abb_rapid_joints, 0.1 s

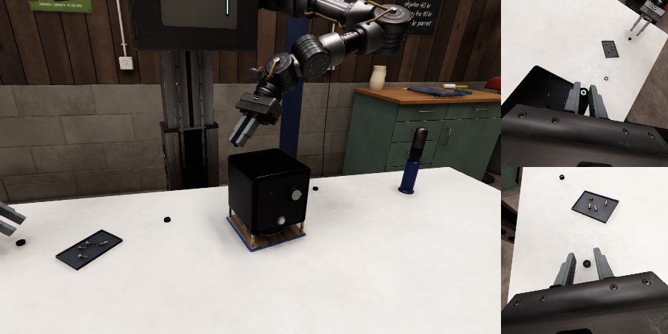R joints 50 72 -124 75 4 44 -150, 298 -501 58, 14 69 -71, 98 -20 0, 34. L joints 71 31 -109 125 -22 -35 -99, 397 5 231, 23 -67 -71, -95 -31 -1, 17. Torso joints 877. Base. Camera 1010 -241 447, -83 38 -40, 41 91 2
T_ROB_R: MoveAbsJ [49.9,72.2,-124.0,74.8,3.8,43.9,-150.0], vmax, fine, tool0;
T_ROB_R: g_MoveTo 34.0;
T_ROB_L: MoveAbsJ [71.3,31.0,-108.6,125.1,-22.1,-35.0,-99.1], vmax, fine, tool0;
T_ROB_L: g_MoveTo 16.8;
Set_torso [877.2];
Set_base [0.0,0.0,0.0];

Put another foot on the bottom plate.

T_ROB_R: MoveAbsJ [49.0,71.5,-123.6,73.9,4.5,44.2,-149.6], vmax, fine, tool0;
T_ROB_L: MoveAbsJ [70.8,31.0,-108.6,124.7,-21.8,-34.9,-99.7], vmax, fine, tool0;
T_ROB_L: g_MoveTo 0.0;
Set_base [-0.1,0.0,0.0];
